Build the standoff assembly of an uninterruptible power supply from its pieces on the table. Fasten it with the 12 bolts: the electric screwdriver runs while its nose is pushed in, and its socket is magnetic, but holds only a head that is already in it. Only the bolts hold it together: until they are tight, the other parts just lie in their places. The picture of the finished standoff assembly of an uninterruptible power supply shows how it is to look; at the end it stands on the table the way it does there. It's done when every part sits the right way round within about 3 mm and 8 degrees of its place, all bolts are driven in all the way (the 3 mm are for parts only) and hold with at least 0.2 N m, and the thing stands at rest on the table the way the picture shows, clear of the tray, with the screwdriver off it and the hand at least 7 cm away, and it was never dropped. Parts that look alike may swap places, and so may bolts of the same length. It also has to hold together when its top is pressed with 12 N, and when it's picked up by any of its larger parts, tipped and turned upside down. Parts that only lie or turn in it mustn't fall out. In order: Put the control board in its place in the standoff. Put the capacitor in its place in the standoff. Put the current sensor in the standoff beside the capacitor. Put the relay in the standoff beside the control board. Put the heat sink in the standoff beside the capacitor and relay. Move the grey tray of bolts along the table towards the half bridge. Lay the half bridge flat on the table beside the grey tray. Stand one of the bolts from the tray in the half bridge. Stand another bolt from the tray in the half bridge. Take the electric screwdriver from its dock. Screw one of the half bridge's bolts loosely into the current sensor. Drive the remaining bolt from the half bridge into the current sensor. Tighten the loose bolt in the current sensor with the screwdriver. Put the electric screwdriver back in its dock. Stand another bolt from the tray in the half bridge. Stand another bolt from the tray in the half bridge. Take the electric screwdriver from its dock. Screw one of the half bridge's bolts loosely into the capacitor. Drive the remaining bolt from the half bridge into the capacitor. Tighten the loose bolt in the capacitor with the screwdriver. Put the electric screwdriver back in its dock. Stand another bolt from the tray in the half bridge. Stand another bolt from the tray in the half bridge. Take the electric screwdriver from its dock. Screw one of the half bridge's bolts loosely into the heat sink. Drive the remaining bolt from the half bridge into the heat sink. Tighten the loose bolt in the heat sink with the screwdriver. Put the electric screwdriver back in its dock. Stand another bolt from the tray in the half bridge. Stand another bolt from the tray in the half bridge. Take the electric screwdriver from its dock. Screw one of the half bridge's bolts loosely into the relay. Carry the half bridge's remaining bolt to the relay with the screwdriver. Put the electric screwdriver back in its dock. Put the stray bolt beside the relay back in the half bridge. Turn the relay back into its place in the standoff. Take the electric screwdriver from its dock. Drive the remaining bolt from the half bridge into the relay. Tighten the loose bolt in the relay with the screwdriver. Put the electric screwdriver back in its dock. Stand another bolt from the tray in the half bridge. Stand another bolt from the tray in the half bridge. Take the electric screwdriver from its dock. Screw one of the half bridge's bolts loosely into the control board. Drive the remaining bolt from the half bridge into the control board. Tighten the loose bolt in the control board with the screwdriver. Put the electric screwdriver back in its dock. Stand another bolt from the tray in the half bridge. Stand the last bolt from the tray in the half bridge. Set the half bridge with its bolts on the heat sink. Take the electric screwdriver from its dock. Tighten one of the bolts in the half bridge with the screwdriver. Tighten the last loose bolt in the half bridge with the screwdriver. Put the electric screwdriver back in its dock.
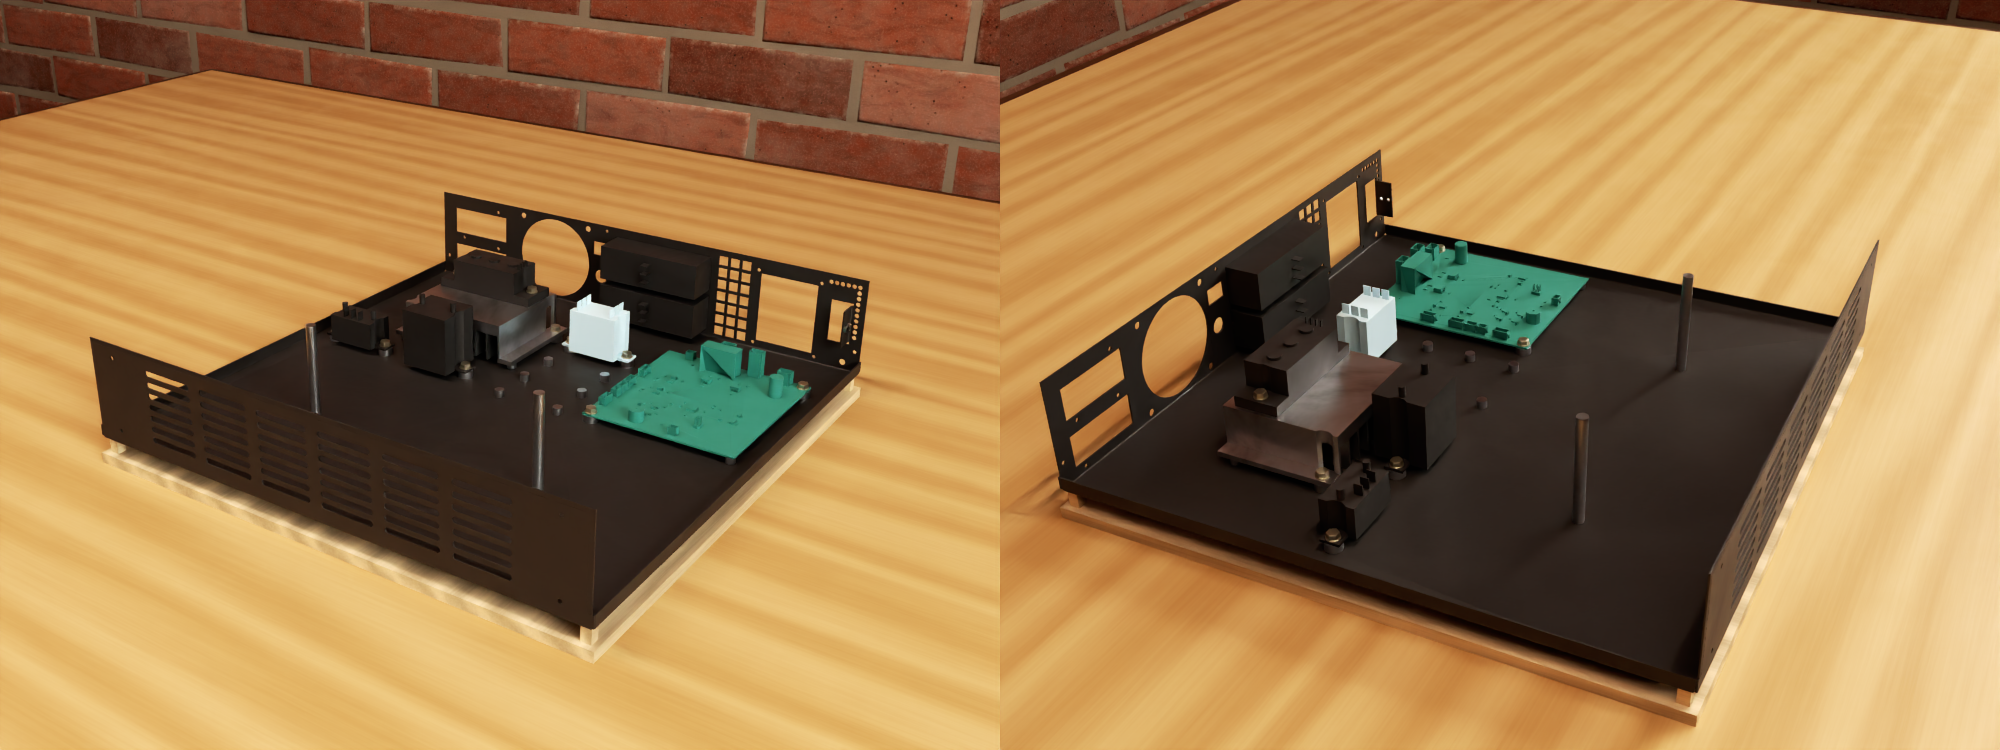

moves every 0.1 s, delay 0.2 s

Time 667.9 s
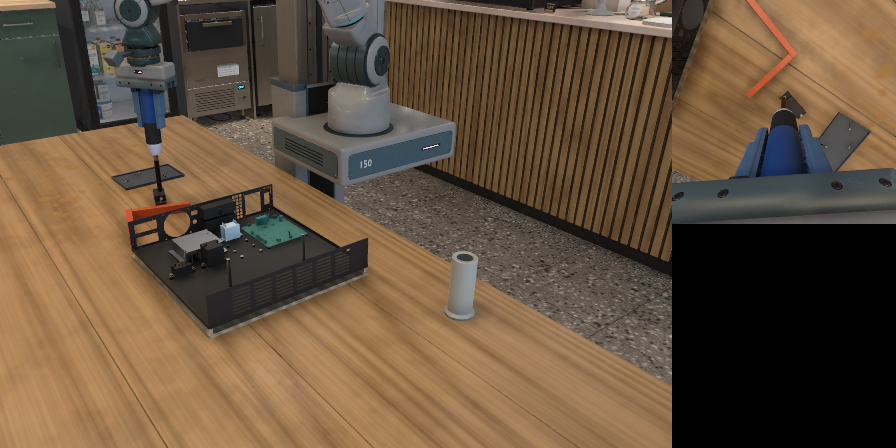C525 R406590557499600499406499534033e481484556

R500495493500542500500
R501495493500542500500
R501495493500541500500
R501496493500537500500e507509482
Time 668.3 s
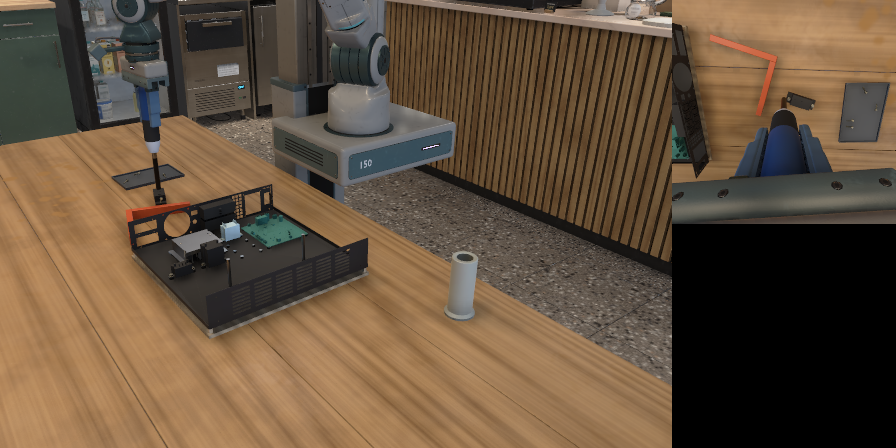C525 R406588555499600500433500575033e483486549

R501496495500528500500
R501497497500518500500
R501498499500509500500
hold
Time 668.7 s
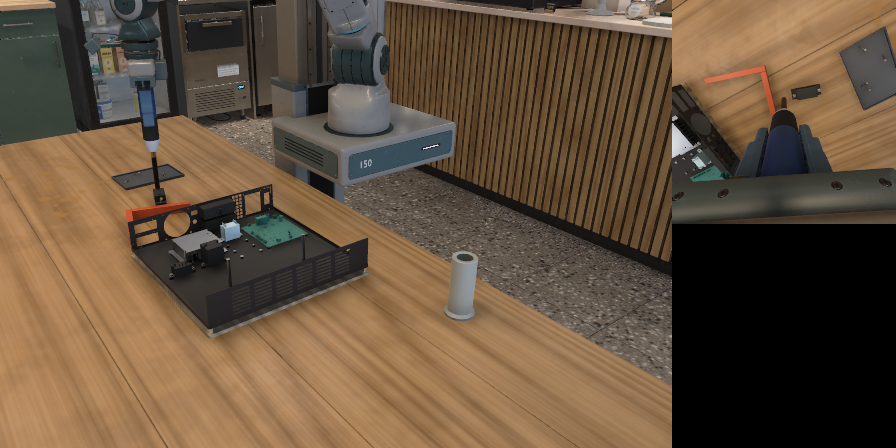C525 R407587552499600500481500598033e486489543

hold
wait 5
R500500502
R499503504
R498507509
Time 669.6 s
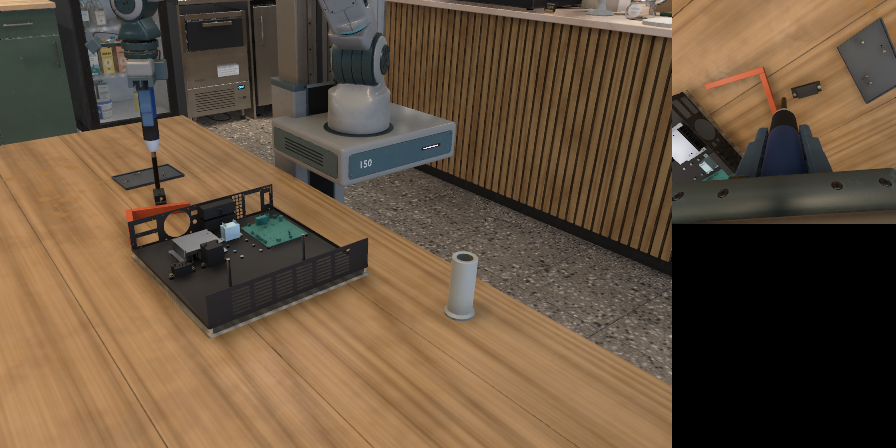C525 R407587552499600500486500599033e486490542

R497511512
R497512511
R498511508
R500508504
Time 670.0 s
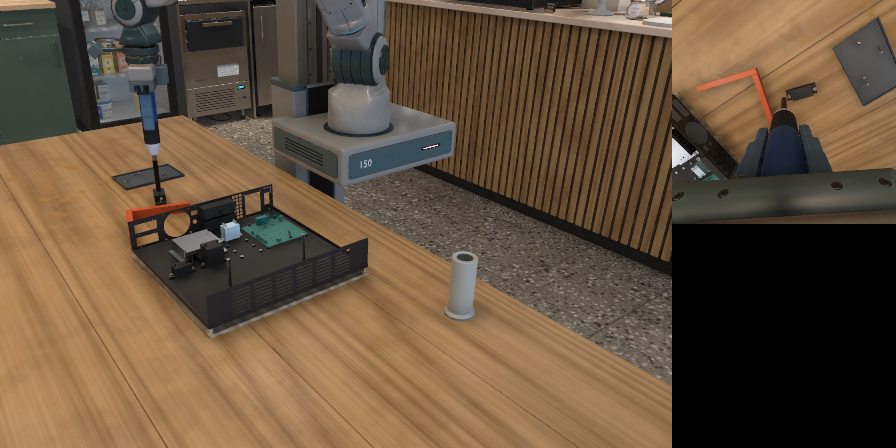C525 R406590556499600500486500599033e484490542

R500506502
R500505501
R500504501
R499502500
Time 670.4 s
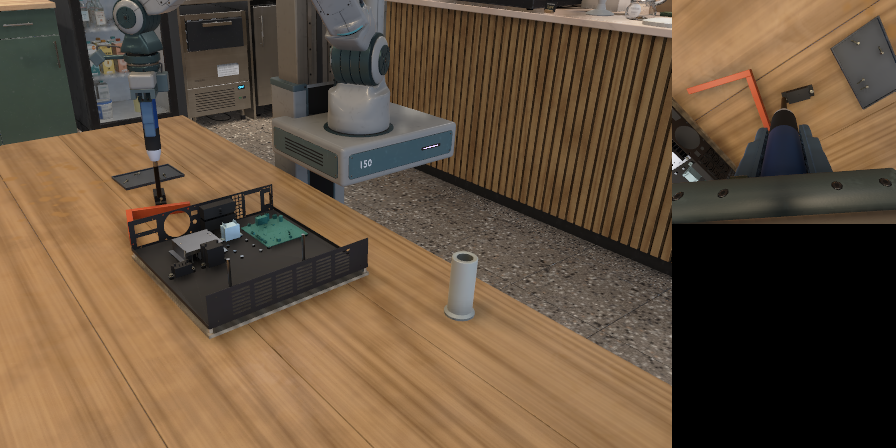C525 R406594557499600500486500599033e482492542

R498500498
R498498498
R499497499
R497496500
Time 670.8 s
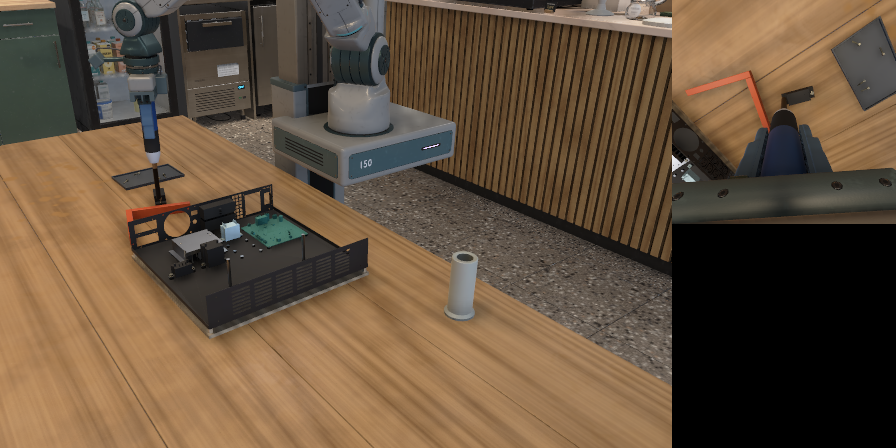C525 R405595557499600500486500599033e481492542

R495498500
R495501500
R498503500
R502502501
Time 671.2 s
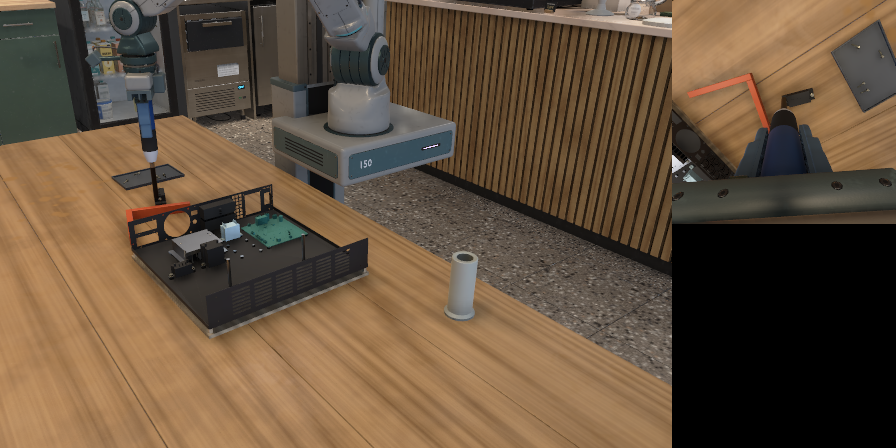C525 R404594557499600500486500599033e480493542

R504500502
R504499501
R503498501
R502496500
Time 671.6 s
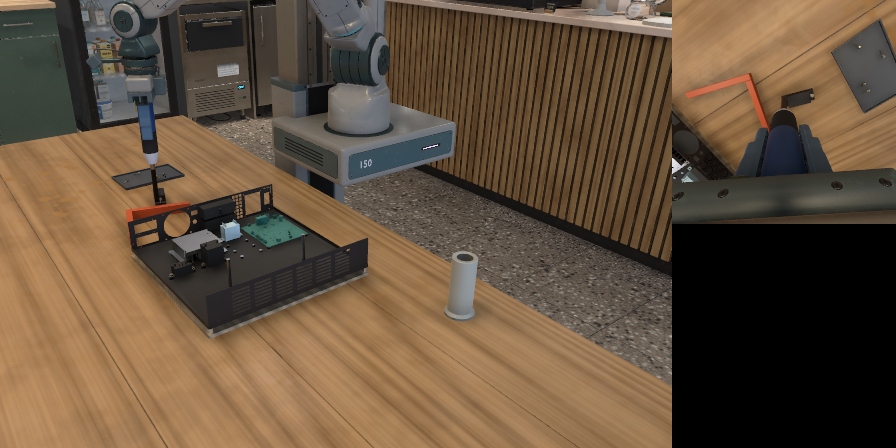C525 R404595557499600500486500599033e480493542

R502495501
R503496501
R505498501
R504500501
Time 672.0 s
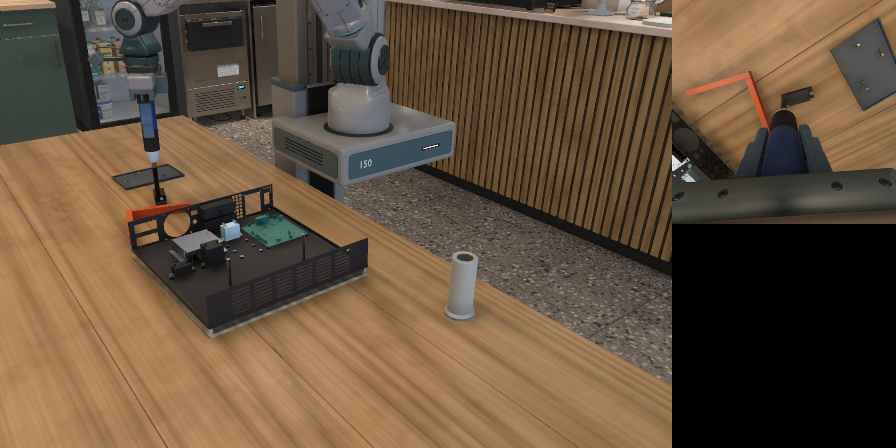C525 R405594557499600500486500599033e481492542

R502502501
R501502500
R502501500
hold
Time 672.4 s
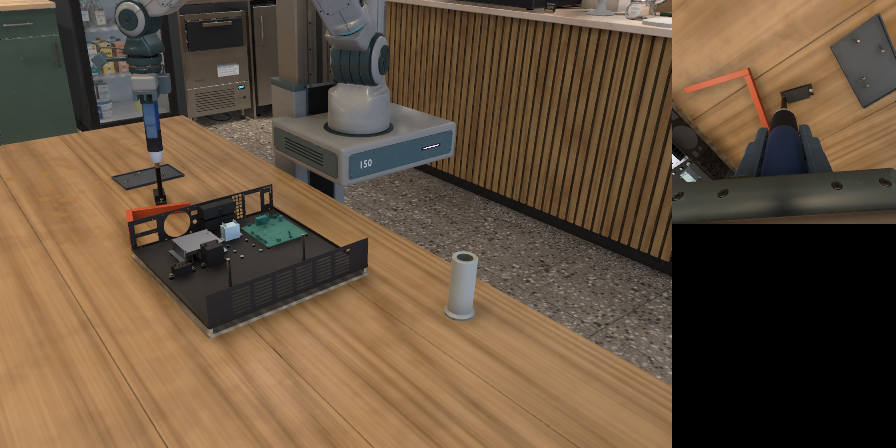C525 R406595558499600500486500599033e481492543

hold
hold
hold
hold
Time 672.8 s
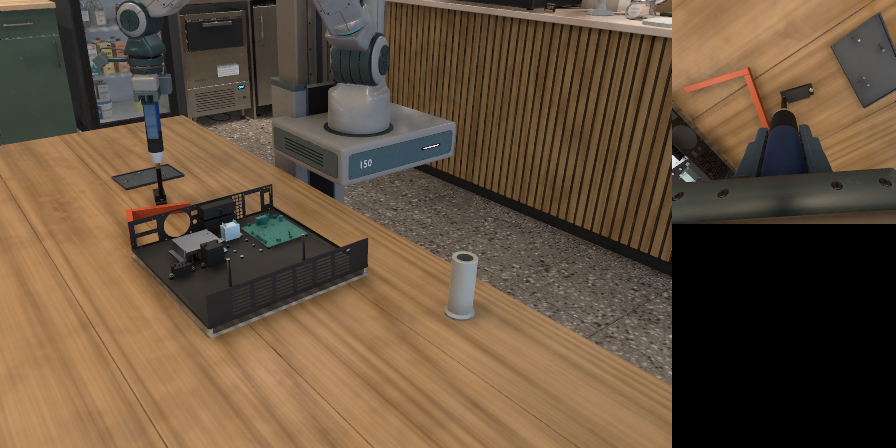C525 R407595558499600500486500599033e482491543

hold
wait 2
R500499500
R499497500500499500500
R498497500500493500500
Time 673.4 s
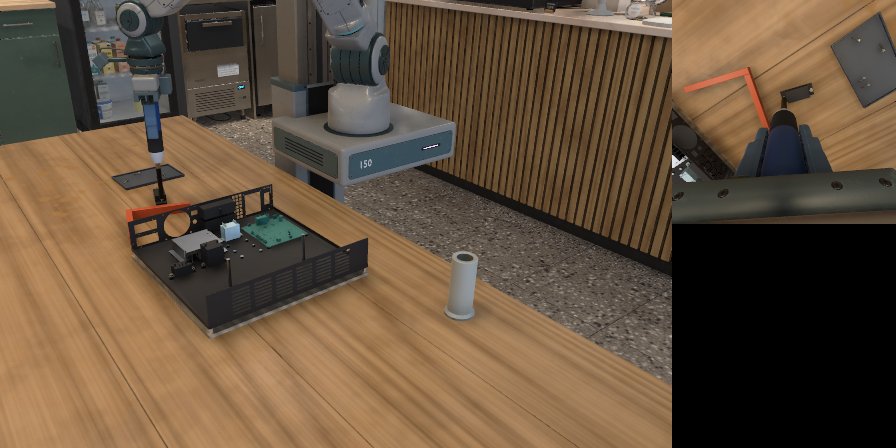C525 R407595558499600500486500599033e482491543

R498498500500485500500
R499500500500486500500
R500501500
R501501501
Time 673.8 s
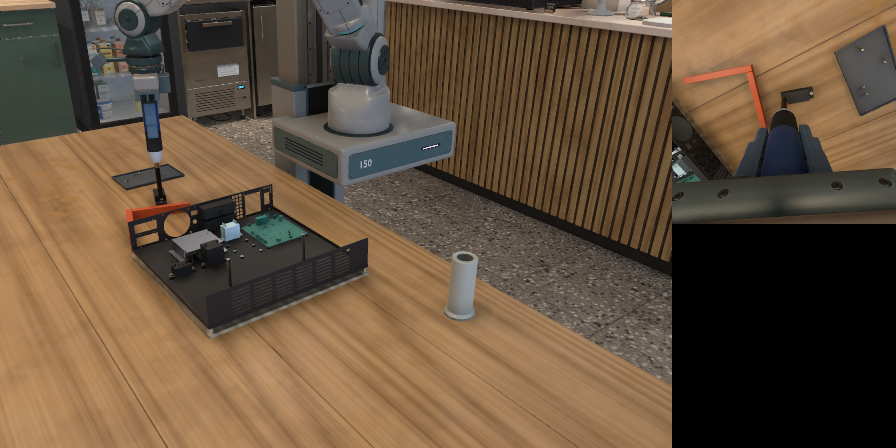C525 R406595558499600500476500597033e481491544

R502501501e502501498
hold
R502500500
hold
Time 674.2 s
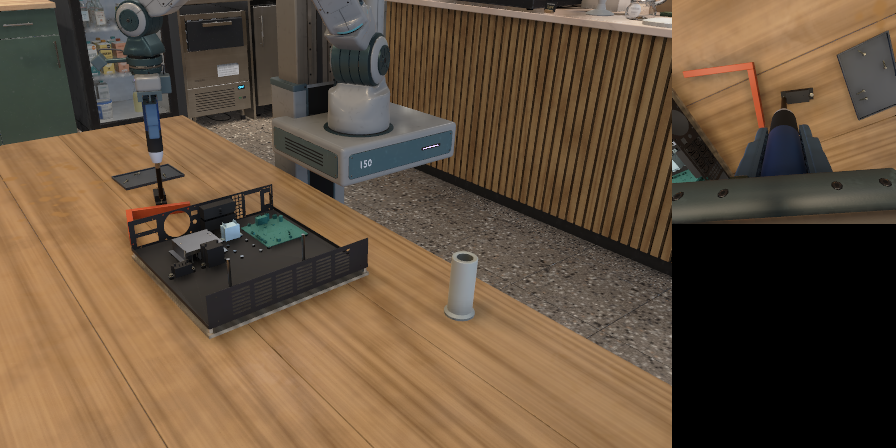C525 R407595558499600500471500596033e481491544

hold
hold
hold
hold
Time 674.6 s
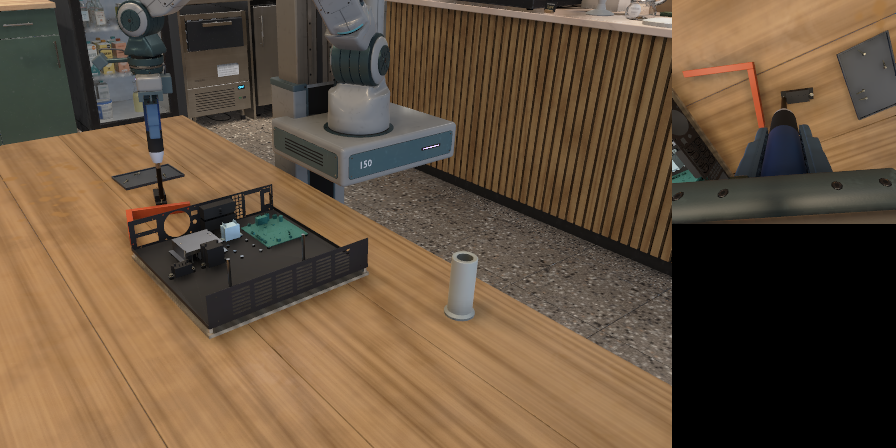C525 R407595558498600500471500596033e482490544

hold
R500500500500499499500
R500498500500498499500
R499497500500495500500
R498497500500489500500
R498498500500486500500
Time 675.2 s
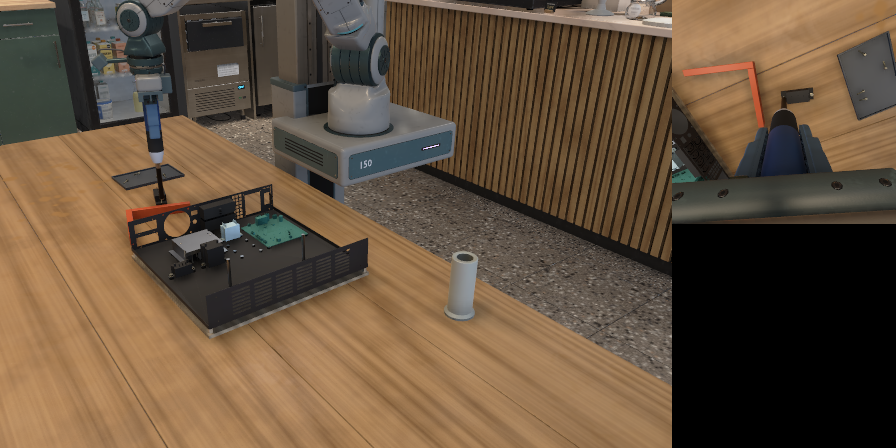C525 R407595558499600500470500595033e481491544

R499500500500490500500
hold
R501501500
R502500500
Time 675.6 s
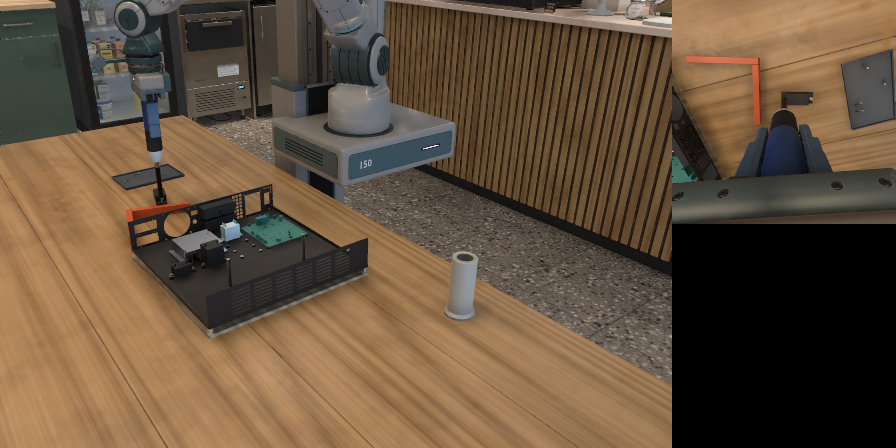C525 R406595558499600500455500590033e481490546

R502500500
R501500500
hold
hold
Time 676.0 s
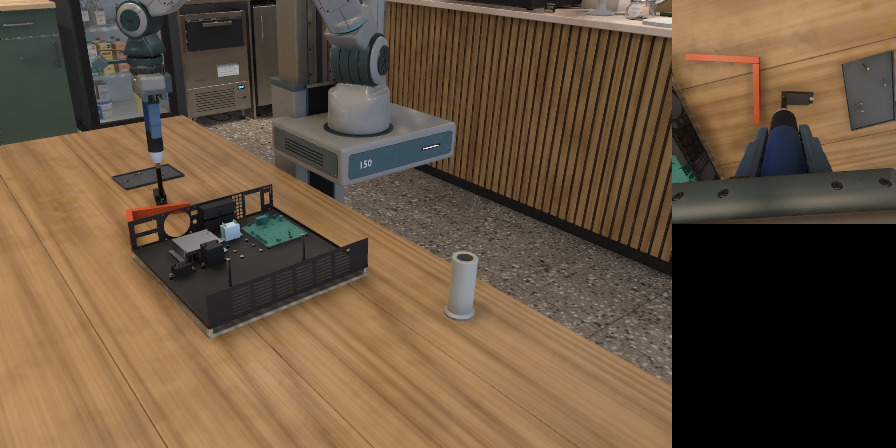C525 R407595558499600500455499589033e481489546

hold
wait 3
R500498500500499500500
R499497500500497500500
R499497500499490500500
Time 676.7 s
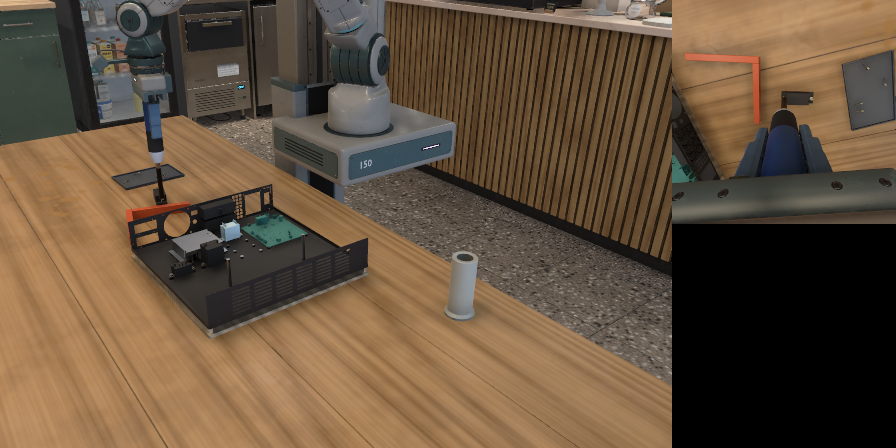C525 R407595558499600500455499589033e481489546

R498498500499485500500
R499499500500488500500
R500500500
R502501500
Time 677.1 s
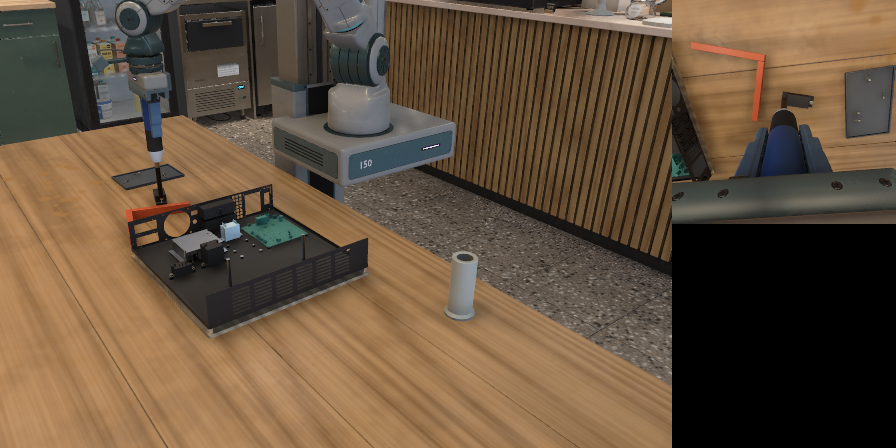C525 R406595558499600499443500582033e480488548

R503501500
R502500500
hold
hold
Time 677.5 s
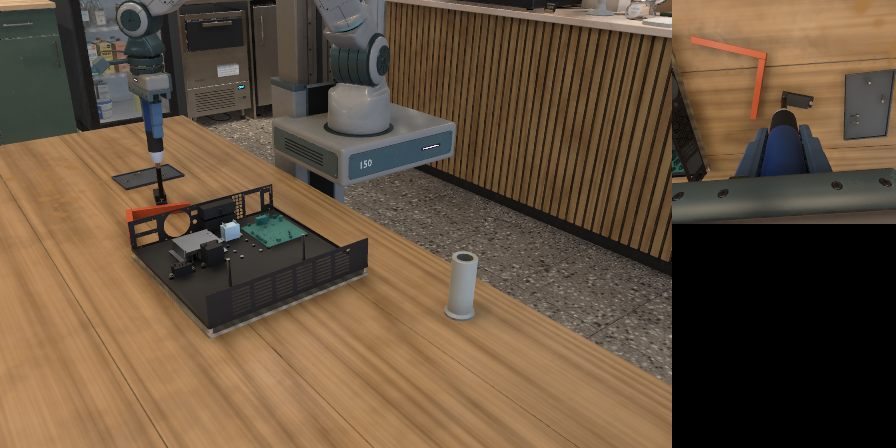C525 R406595558499600500441500581033e480488548

hold
hold
hold
hold
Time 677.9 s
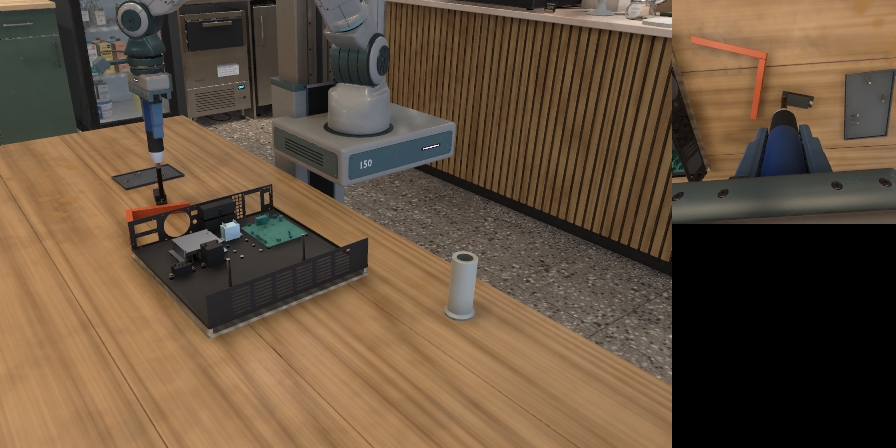C525 R407595558499600500441499581033e481488548

hold
R500498500500499500500
R499497500500498500500
R498497500500492500500
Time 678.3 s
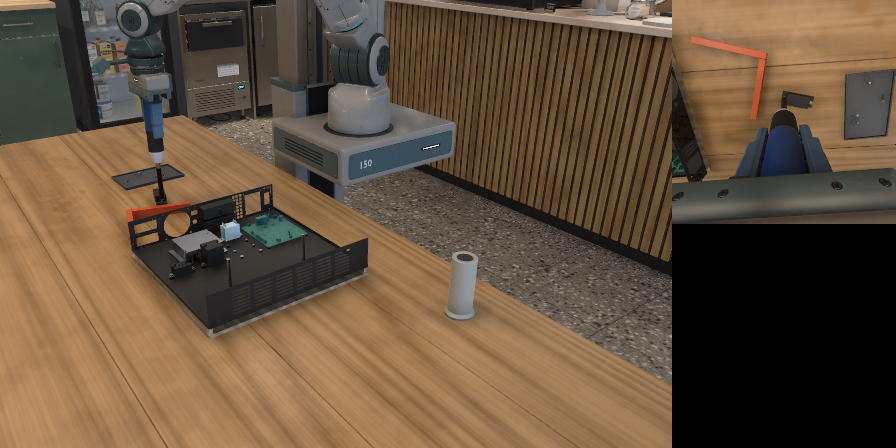C525 R407595558499600500441499581033e481488548

R497498500500485500500
R498500500500486500500
R500500501
R502500500
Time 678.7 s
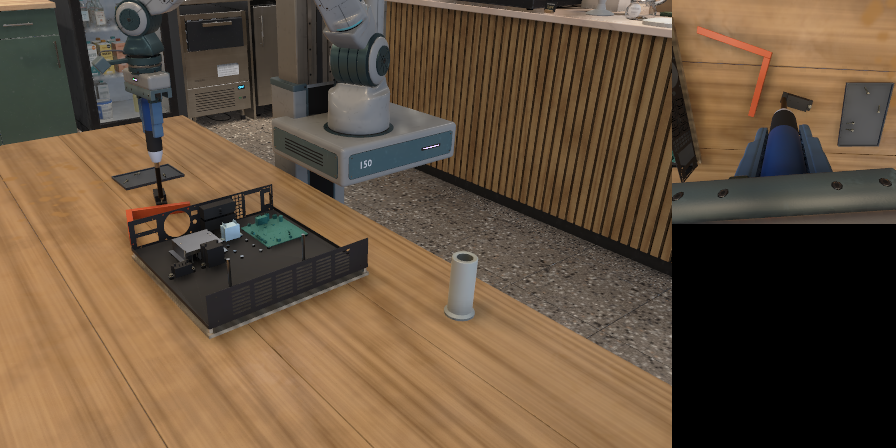C525 R406595558499600500432499574033e480488549

R503500500
R502500500
hold
hold
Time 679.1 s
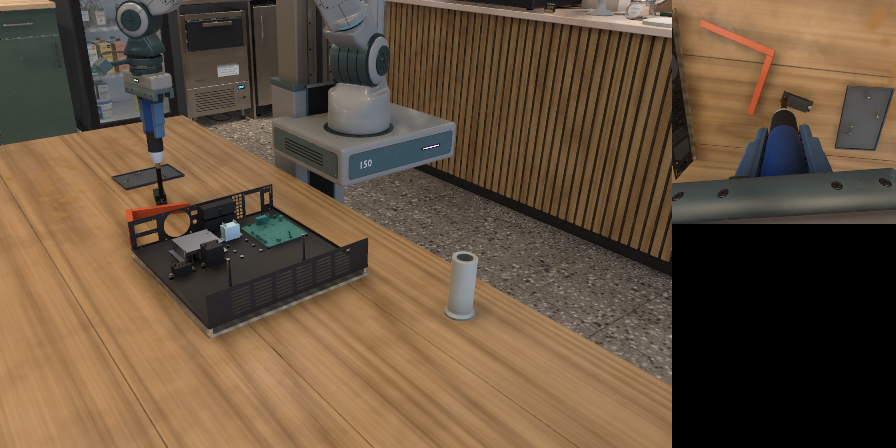C525 R406595558499600500428499570033e480487550

hold
hold
hold
hold
hold
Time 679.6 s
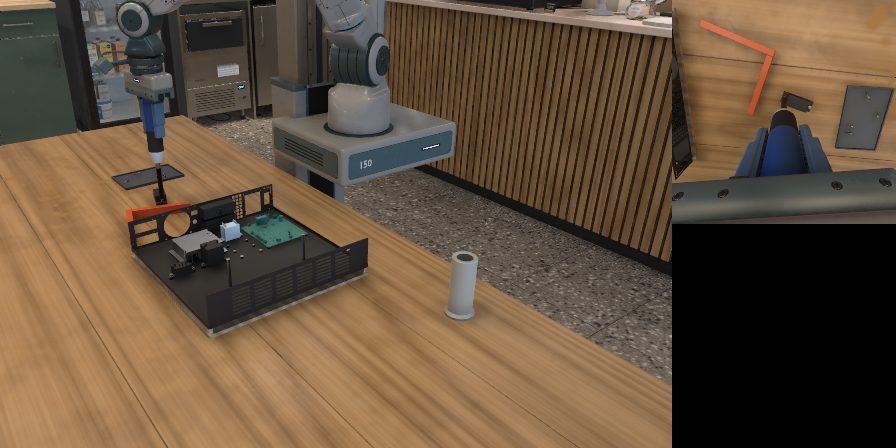C525 R407595558499600500428499570033e480487550

R500498500
R499497500500498500500
R498497500500492500500
R498498500500485500500e498499502
R499499500500487500500
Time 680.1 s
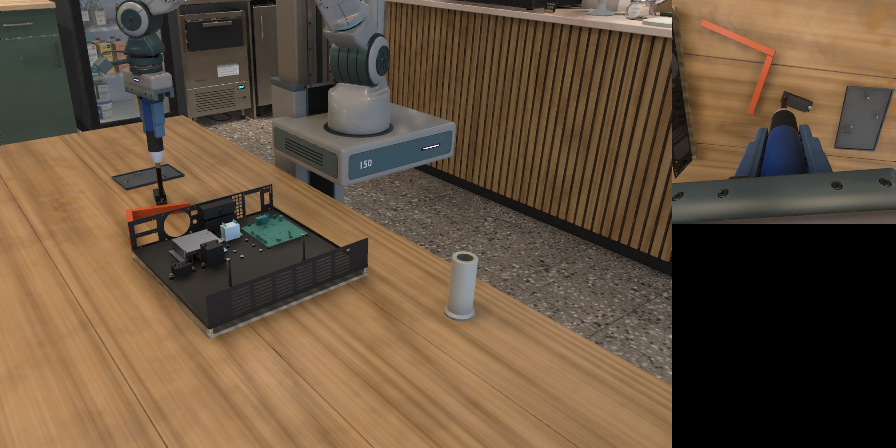C525 R406595558499600500427499568033e480487550

R500501499500493500500
R501501500
R502501501
hold
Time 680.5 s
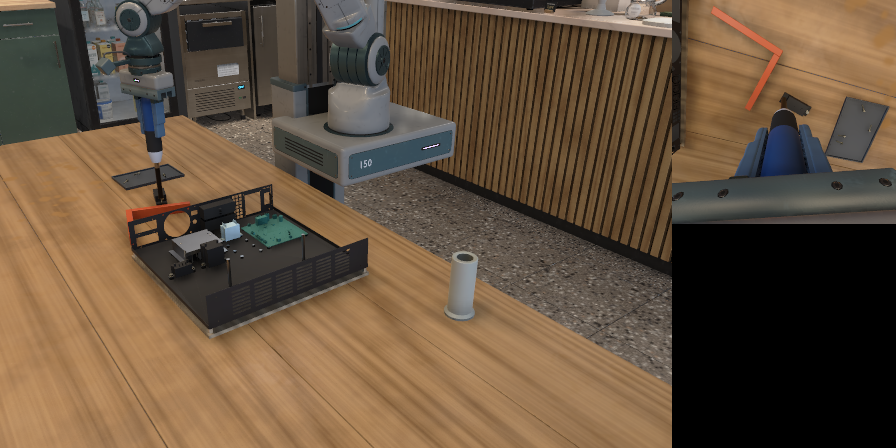C525 R406595558499600500418499557033e479487551

R502500500
hold
hold
hold
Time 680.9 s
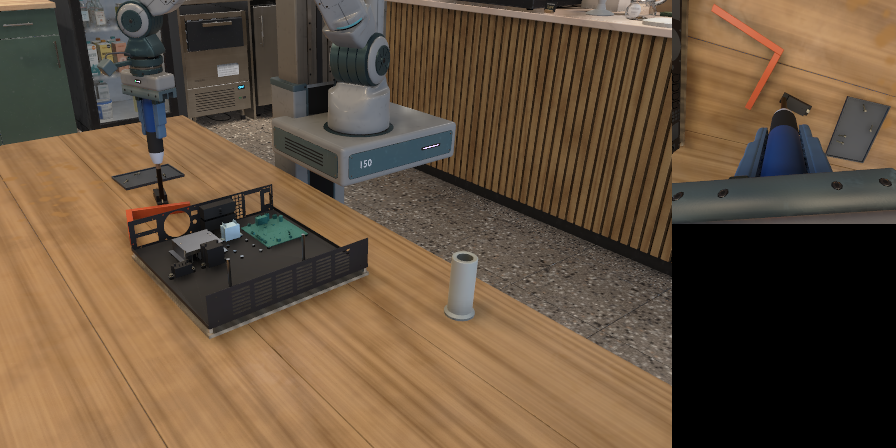C525 R406595558499600500418499557033e480487551

hold
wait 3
R500498500
R500495500
R500490500
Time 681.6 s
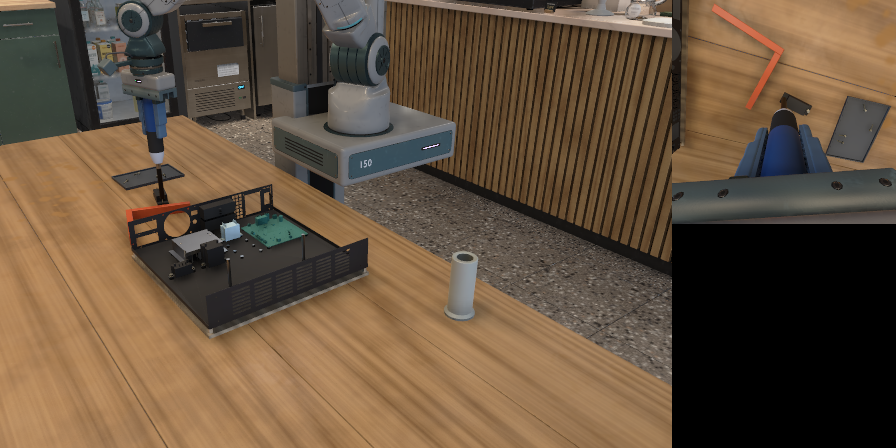C525 R407595558499600500418499557033e480487551

R501485499
R505477493500495500500
R511468484500489500500
R519465475500483500500
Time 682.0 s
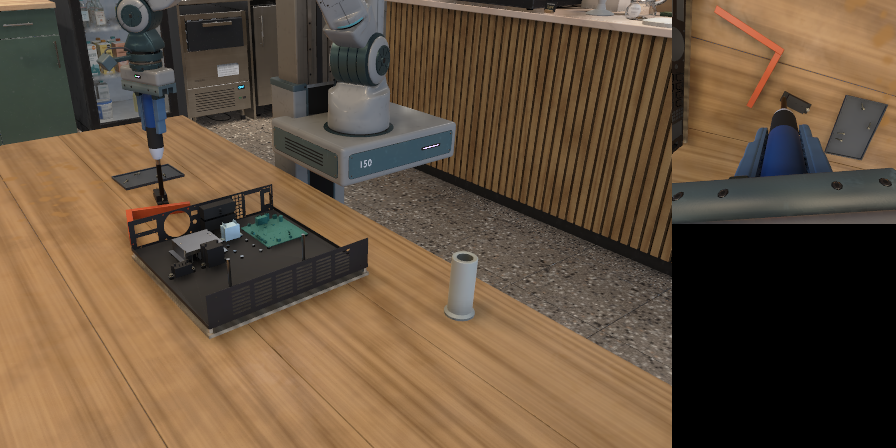C525 R407592558499600500418500557033e481485552

R524467469500480500500
R529475464500476500500
R532482460500473500500
R533490457499471500500
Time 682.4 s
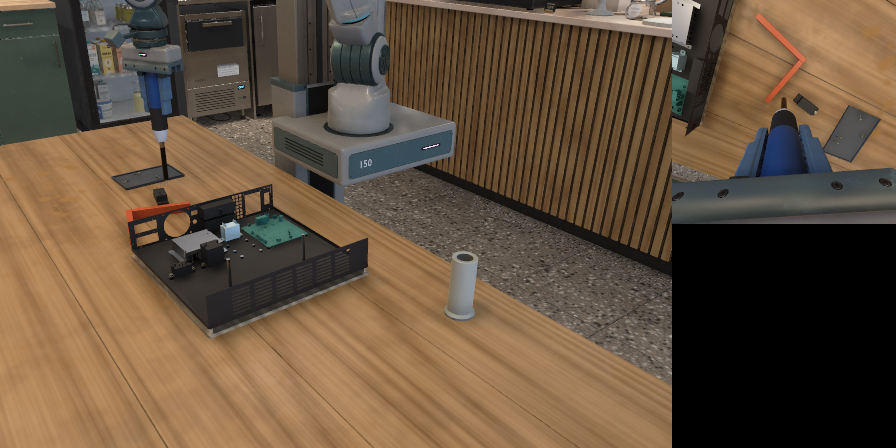C525 R413579549499600500408499538033e491479557

R533495456499471499500
R533498456500470499500
R534498455500470500500
R535498454500470500500
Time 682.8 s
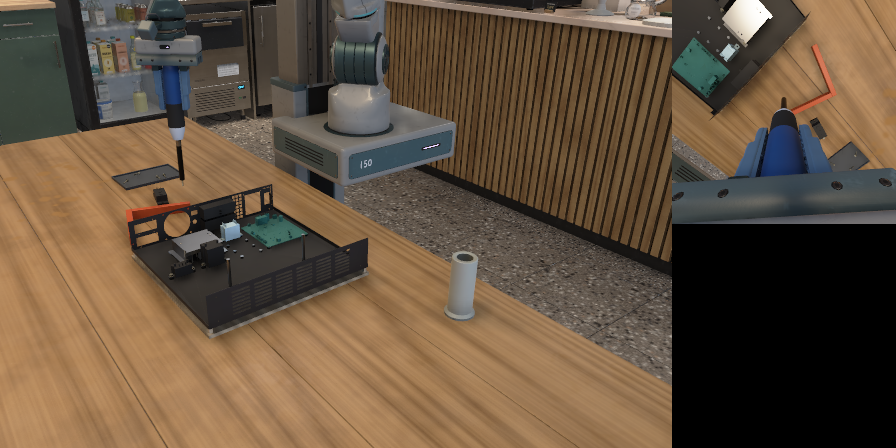C525 R426575531499600499400499499033e500475561

R535499455500470500500
R529503460500474500500e509504488
R522508468499480500500
R513514481499488500500
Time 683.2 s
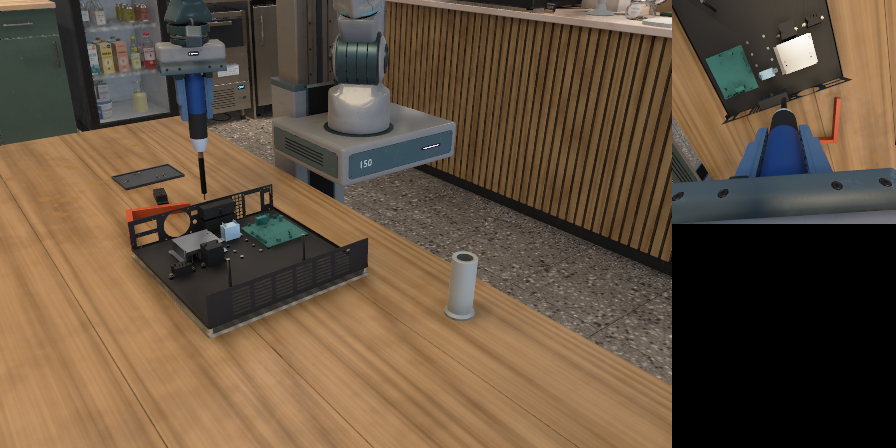C525 R441574513500600500409500458033e504475559

R506518493
R501517500
R500512502
R500506501
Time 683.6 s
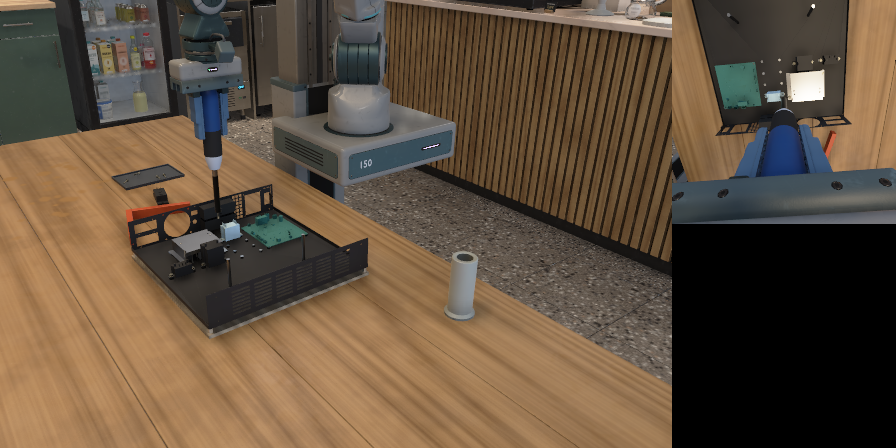C525 R447580503500600499420499441033e505477554

hold
hold
hold
hold
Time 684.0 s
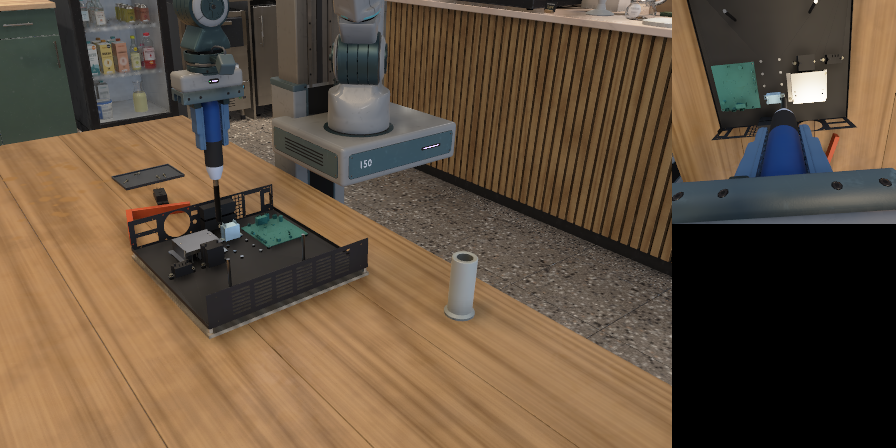C525 R447584504500600499419499441033e505478553

hold
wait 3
R500502500
R500506501
R500510502
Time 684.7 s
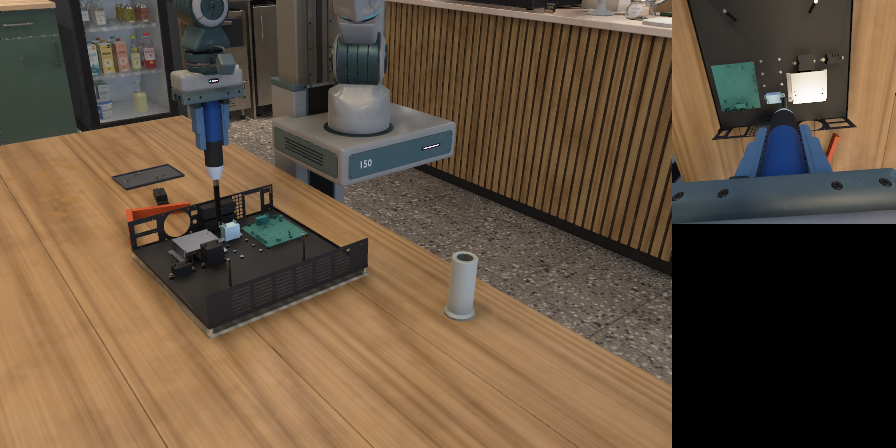C525 R447583504500600499419499441033e505478553

R500512502
R501511501
R501508500
R500504500
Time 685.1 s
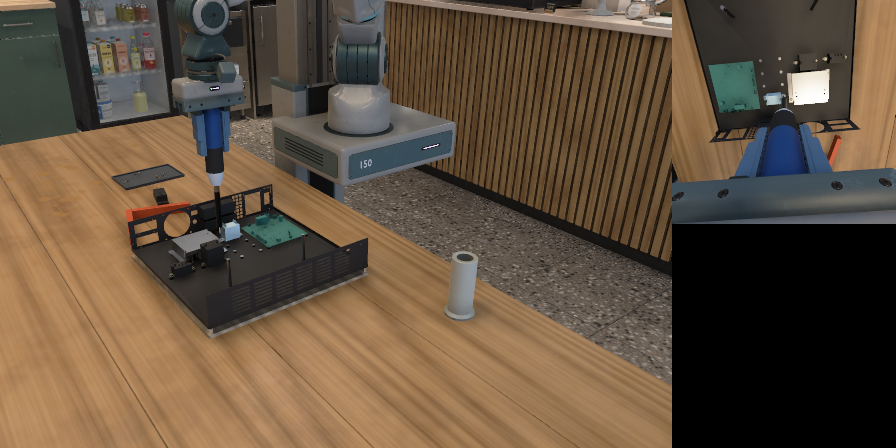C525 R447587504500600499419499441033e504479551

R500502501
R500501501
R500501500
hold
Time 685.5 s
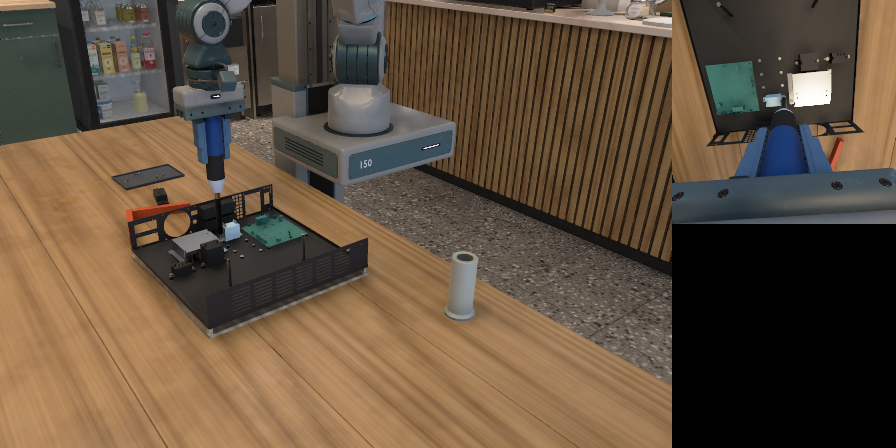C525 R447590504500600499419499441033e503480550

hold
hold
hold
hold
